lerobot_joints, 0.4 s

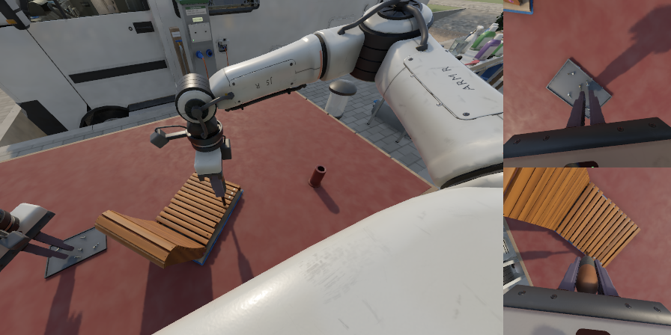R joints 104 23 -106 104 -80 77 6, 418 -64 153, 0 0 -100, 95 -31 0, 33. L joints 69 62 -83 89 -103 78 -96, 479 396 32, 3 4 -100, -83 56 0, 10. Torso joints 347. Base. Head -25 50. Camera 139 -33 552, 58 -27 -77, -42 -91 0
{"right_j1.pos": 103.8, "right_j2.pos": 23.0, "right_j3.pos": -106.0, "right_j4.pos": 103.7, "right_j5.pos": -80.1, "right_j6.pos": 77.1, "right_j7.pos": 5.6, "right_grip.pos": 26, "left_j1.pos": 69.2, "left_j2.pos": 61.9, "left_j3.pos": -83.4, "left_j4.pos": 89.3, "left_j5.pos": -102.6, "left_j6.pos": 77.7, "left_j7.pos": -95.8, "left_grip.pos": 7, "t1.pos": 347.0, "forward.pos": 0.0, "left.pos": 0.0, "turn_left.pos": 0.0, "pan.pos": -25.1, "tilt.pos": 50.0}

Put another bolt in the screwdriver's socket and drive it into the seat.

{"right_j1.pos": 103.2, "right_j2.pos": 23.0, "right_j3.pos": -106.5, "right_j4.pos": 103.6, "right_j5.pos": -80.6, "right_j6.pos": 76.8, "right_j7.pos": 5.5, "right_grip.pos": 0, "left_j1.pos": 69.2, "left_j2.pos": 61.8, "left_j3.pos": -83.3, "left_j4.pos": 89.2, "left_j5.pos": -102.6, "left_j6.pos": 77.8, "left_j7.pos": -95.8, "left_grip.pos": 8, "t1.pos": 346.6, "forward.pos": -0.2, "left.pos": 0.0, "turn_left.pos": 0.0, "pan.pos": -25.0, "tilt.pos": 50.0}
